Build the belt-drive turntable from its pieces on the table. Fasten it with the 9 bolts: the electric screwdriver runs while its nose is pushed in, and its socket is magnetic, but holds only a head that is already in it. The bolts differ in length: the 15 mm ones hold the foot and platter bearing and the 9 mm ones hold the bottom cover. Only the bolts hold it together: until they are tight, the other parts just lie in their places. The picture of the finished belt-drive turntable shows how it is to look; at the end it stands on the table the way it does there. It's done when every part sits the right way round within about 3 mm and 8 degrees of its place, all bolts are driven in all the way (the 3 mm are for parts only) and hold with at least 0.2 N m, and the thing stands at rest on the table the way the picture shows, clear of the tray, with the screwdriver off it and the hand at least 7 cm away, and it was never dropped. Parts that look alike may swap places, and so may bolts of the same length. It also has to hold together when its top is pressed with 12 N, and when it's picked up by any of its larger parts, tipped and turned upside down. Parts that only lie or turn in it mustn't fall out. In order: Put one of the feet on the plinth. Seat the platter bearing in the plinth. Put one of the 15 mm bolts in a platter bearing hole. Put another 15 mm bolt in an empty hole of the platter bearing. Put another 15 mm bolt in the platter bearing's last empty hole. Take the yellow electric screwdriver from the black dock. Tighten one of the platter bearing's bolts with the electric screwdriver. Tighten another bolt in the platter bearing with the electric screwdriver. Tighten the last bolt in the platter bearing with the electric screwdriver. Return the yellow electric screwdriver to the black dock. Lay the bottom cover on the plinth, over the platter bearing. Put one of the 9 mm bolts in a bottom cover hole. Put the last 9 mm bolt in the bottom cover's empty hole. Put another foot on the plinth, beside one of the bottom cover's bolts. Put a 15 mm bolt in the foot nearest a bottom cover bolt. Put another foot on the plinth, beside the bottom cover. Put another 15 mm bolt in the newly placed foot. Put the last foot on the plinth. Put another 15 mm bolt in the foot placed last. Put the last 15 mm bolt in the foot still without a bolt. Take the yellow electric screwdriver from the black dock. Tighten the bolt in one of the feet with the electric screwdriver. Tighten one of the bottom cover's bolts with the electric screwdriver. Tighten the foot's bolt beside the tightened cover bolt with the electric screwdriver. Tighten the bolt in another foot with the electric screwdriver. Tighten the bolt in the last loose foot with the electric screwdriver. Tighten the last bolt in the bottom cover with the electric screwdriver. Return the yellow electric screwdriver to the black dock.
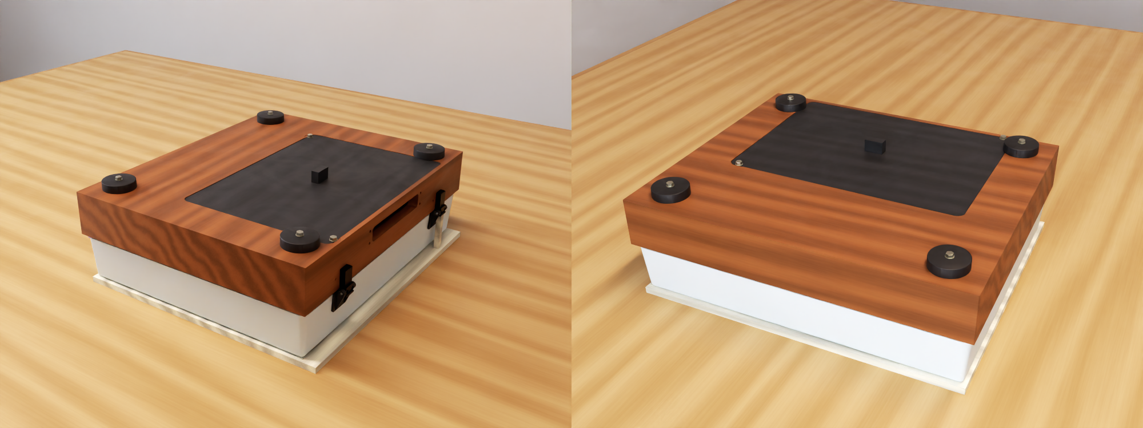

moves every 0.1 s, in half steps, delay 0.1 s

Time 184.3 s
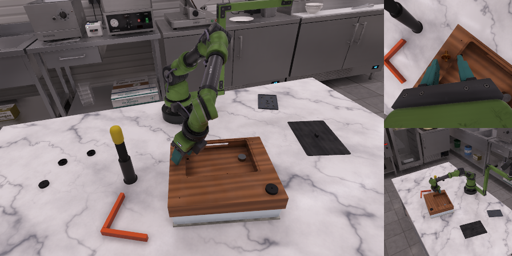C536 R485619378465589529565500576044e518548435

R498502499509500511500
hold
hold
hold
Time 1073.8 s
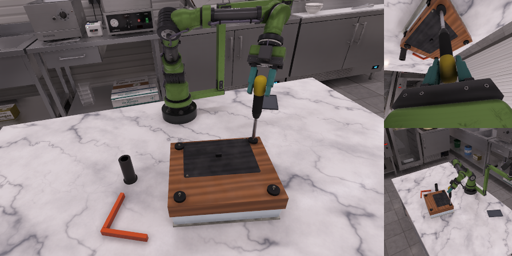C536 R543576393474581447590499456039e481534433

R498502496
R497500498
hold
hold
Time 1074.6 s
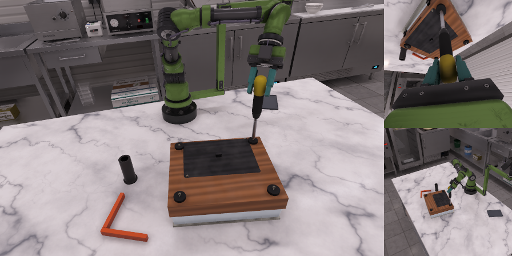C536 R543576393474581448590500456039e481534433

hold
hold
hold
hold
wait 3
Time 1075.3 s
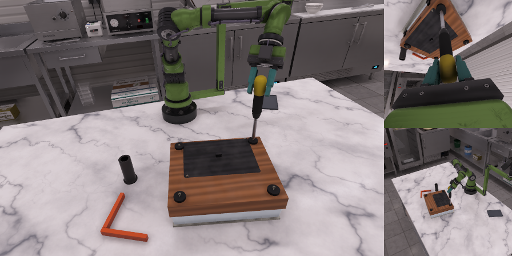C536 R543576393474581447590500456039e481534433

hold
hold
hold
hold
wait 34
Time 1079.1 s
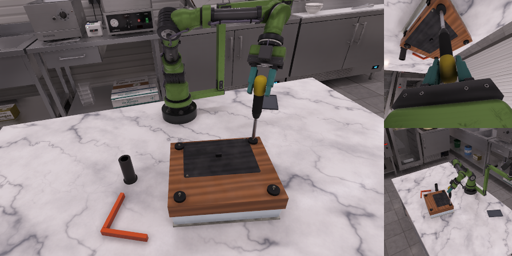C536 R543576393474581447590500456039e481534433

hold
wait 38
R498502499
hold
R497502498
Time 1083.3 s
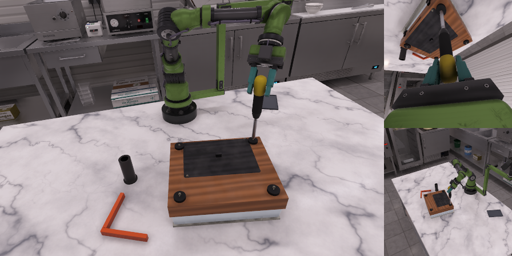C536 R543576393474581448590500456039e481534433

hold
hold
hold
hold
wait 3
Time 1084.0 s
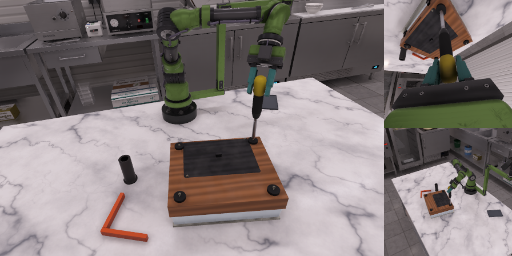C536 R543576393475581448590499456039e481534433

hold
hold
hold
hold
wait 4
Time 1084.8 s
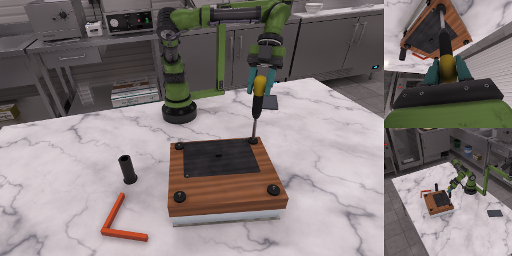C536 R543576393475581448590499456039e481534433

hold
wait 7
R500502497
R498500496
hold
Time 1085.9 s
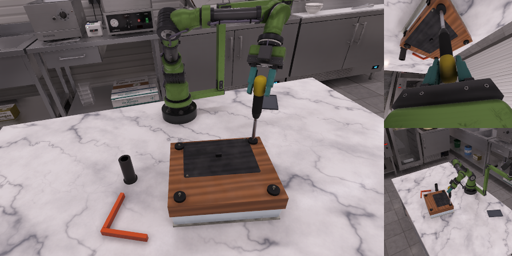C536 R543576393475581448590500456039e481534433

hold
hold
hold
hold
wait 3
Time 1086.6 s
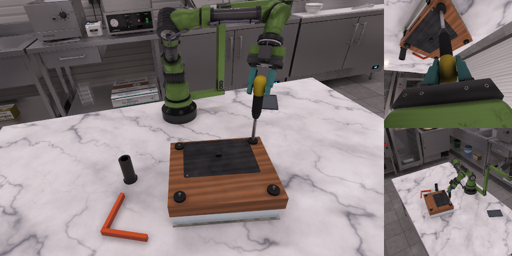C536 R543576392474581448590500456039e481534433

hold
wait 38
R500500500
R502498501
R503496502
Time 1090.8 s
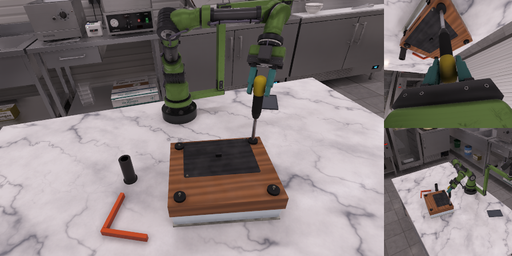C536 R543576392474581448590500456039e481534433

R503494502
R502488501
R502484501
R502482501
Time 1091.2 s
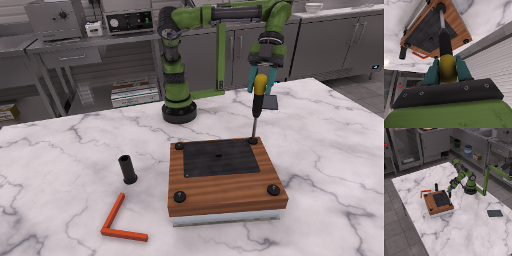C536 R543575393474581447590500456039e481533433

R500484503
R499486502
R497490500
R498494499
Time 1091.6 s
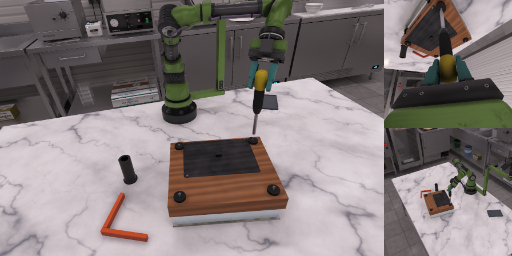C536 R543572393474581447590500456039e482532435

hold
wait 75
R500500500
R500504497
R500508497
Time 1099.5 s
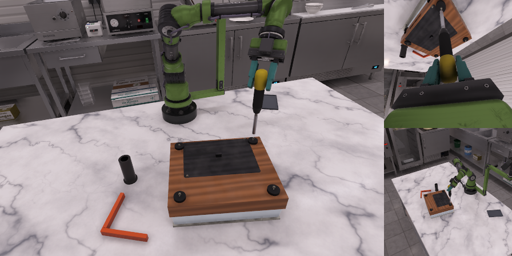C536 R543572393474581447590500456039e482532435

R500510500
R500512500
R500512500
R500510500
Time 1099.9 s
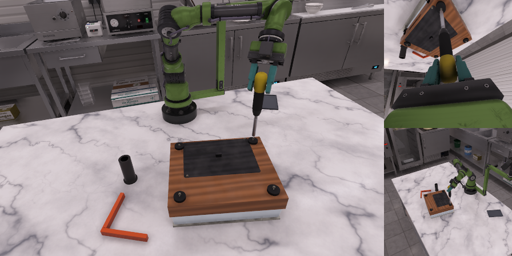C536 R543574392474581447590500456039e481533434

hold
R500502500
hold
hold
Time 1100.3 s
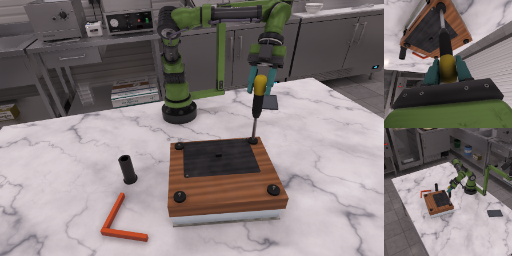C536 R543576392474581447590500456039e481533434

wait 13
R500500503
hold
R500502500
hold
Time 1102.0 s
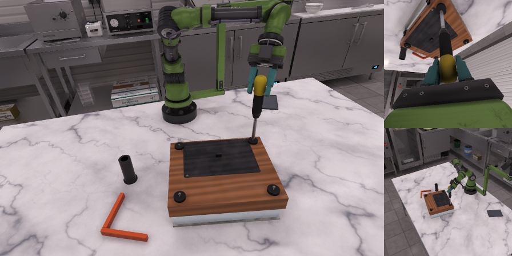C536 R543576393474581447590500456039e481533434

hold
hold
hold
hold
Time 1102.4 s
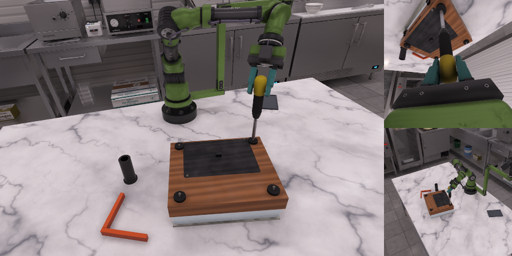C536 R543576393474581447590500456039e481533433

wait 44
R500498500
R500494500
R503492500500496500500e498506493
R503492500500488500500
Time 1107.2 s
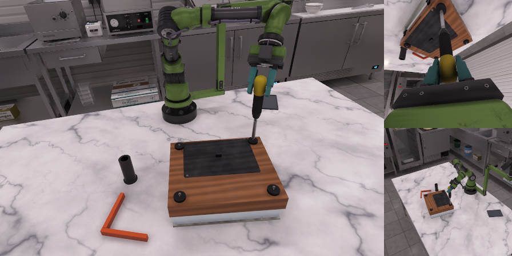C536 R543576393474581447590500456039e481533434

R503492500500478500500
R503490500500470500500
R504488501500466500500
R504488501499464502500
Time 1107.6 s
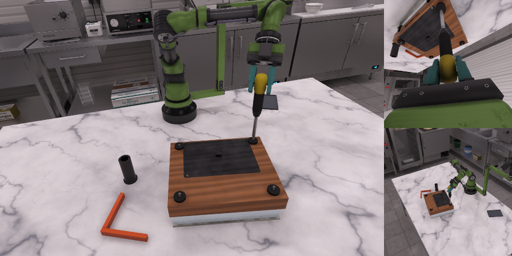C536 R544574392482581444595500469039e477536431

R504488501500466500500e471530472
R503490500500470500500
R503494500500476500500
R503496500499482502500
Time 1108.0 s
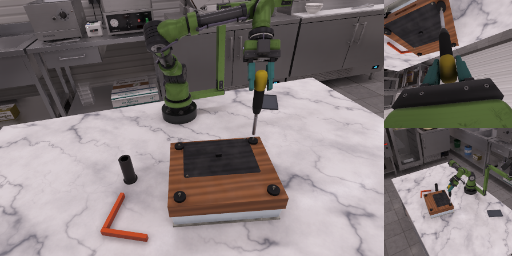C536 R544572392496581441600500494039e471541425

R501498498500490500500
R500498500500496500500
hold
hold
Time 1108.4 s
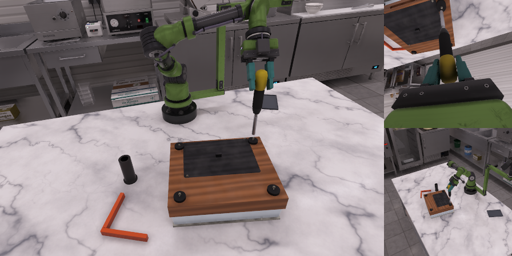C536 R545572392501581441600500503039e469544423

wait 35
R502500501
R504504501
R504508501
R502510501
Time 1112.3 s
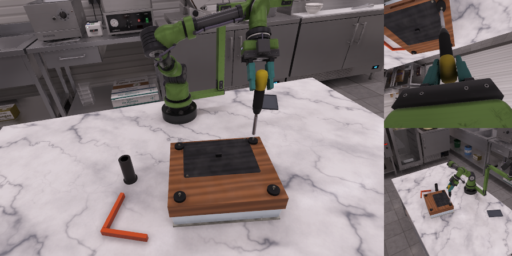C536 R545572392501581441600500502039e469544423

R500510500
R500510500
R500508500
R499506502
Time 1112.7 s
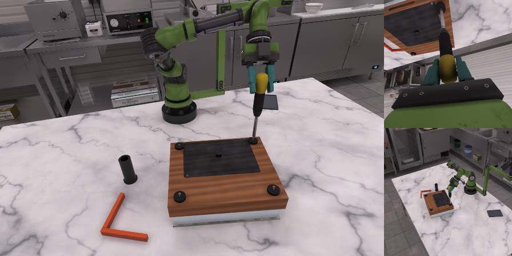C536 R546575392501581441600500503039e469545423

hold
hold
R500498500
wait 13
R502502501
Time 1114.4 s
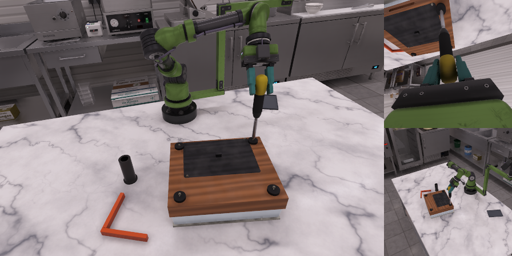C536 R545576393501581441600500502039e469545422

hold
R500504500
R500502500
hold
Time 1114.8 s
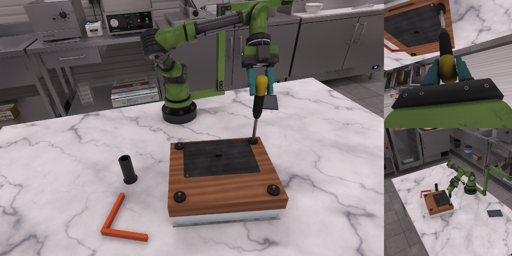C536 R546576393501580441600500503039e469545422

hold
hold
hold
hold
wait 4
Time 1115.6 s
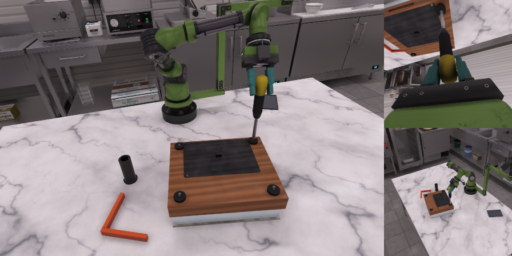C536 R546576393501580441600500502039e469545422

hold
hold
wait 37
R498502499
hold
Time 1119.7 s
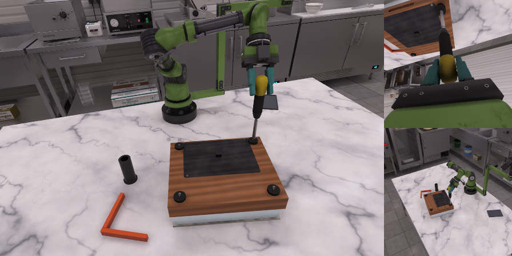C536 R546576393501580441600500502039e469545422

R500500497
R500500497
hold
R498500499
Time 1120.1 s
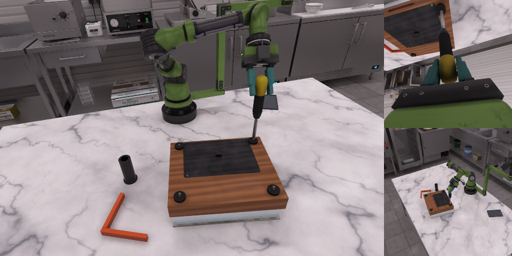C536 R545576392501581441600500503039e469545422

hold
R498500499
hold
hold
hold
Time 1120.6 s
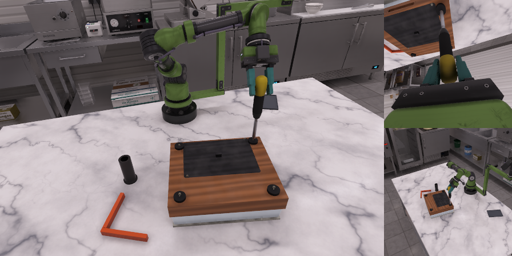C536 R545576392502581441600500503039e468546422

hold
hold
hold
hold
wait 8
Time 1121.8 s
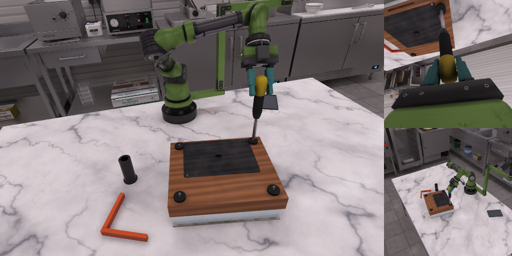C536 R545576392501581441600500502039e468546422

hold
hold
hold
hold
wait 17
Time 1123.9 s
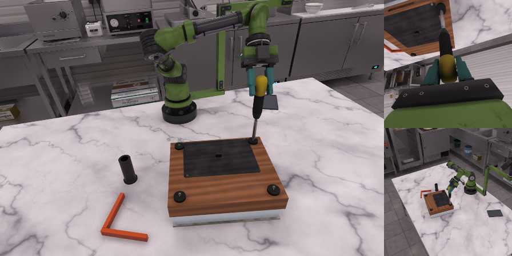C536 R545576392501581441600500503039e468546422

hold
hold
hold
hold
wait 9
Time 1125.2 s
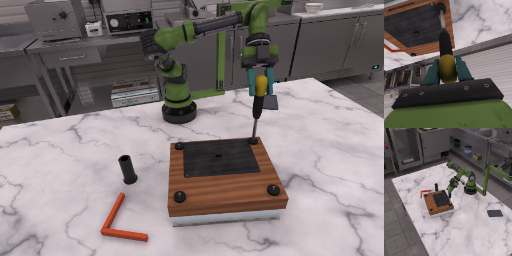C536 R545576392501581441600500503039e468546422

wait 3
R500498500
R499496502
hold
hold
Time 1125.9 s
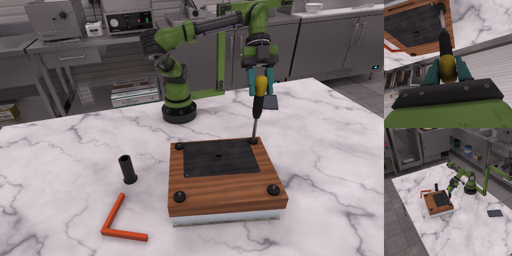C536 R545576392501581441600500502039e468545422

hold
hold
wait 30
R498500499e499508494
R498502499
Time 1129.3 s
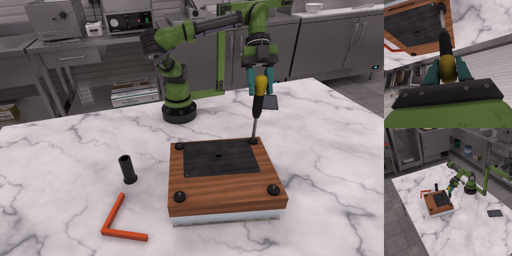C536 R545576392501581441600500502039e468545422

hold
R499504502
hold
hold
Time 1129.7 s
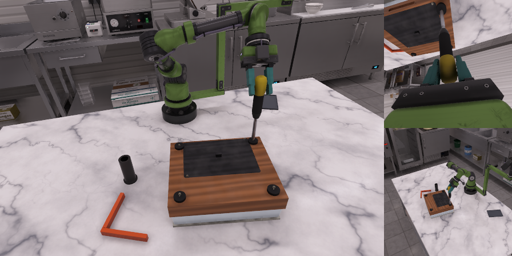C536 R545576392501581441600500503039e468546422

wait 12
R500502500
R500500500
R502498501
hold
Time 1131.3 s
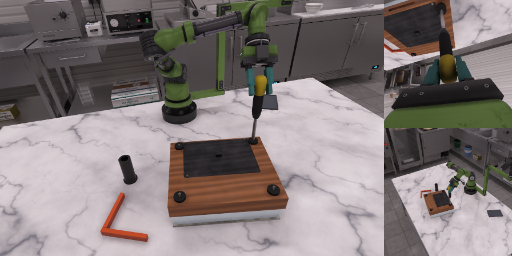C536 R545576392501580441600500502039e468546422

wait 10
R500498500
hold
hold
hold
hold
R500500500
hold
R500502500
R498504499
